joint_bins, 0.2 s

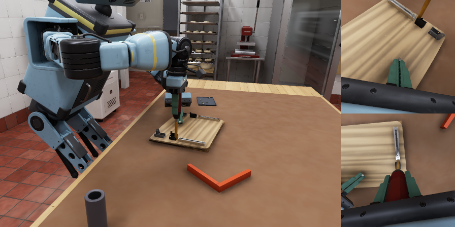R joints 118 50 -87 107 89 -92 57, 503 -250 133, 1 0 -100, -1 -100 0, 30. L joints 77 14 -65 99 50 -63 -1, 489 -103 31, 22 -64 -74, -94 -33 0, 2. Torso joints 366. Base. Camera 662 -1072 426, -20 92 -35, 98 22 2

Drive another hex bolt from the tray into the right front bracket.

128 128 128 128 128 128 128 1 128 128 128 128 128 128 128 1 128 128 128 128
